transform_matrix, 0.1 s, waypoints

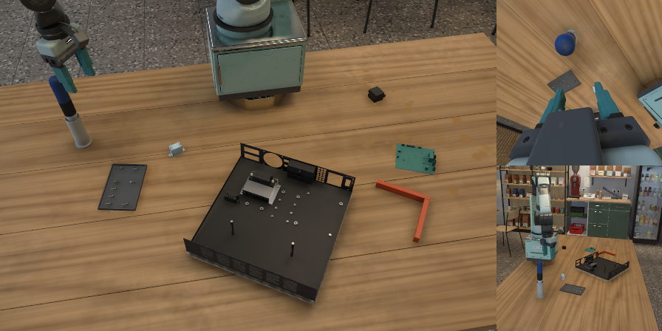R 177 -451 250, 4 8 -100, -83 55 1, 58. Camera 1050 -164 892, -64 8 -76, 15 99 -2
matrix: -0.551 -0.833 0.042 0.177 -0.830 0.553 0.076 -0.451 -0.086 0.007 -0.996 0.250; gripper: 0.058

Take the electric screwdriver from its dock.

matrix: -0.559 -0.829 0.023 0.147 -0.828 0.559 0.051 -0.506 -0.055 0.009 -0.998 0.270
